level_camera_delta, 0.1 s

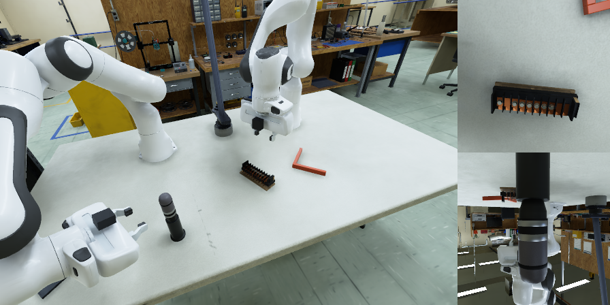R -266 425 327, 64 26 72, -75 0 66, 60. L 102 413 670, 0 100 0, 74 0 -67, 56. Camera 1360, -4 59 81, 100 7 0

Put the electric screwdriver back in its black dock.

done
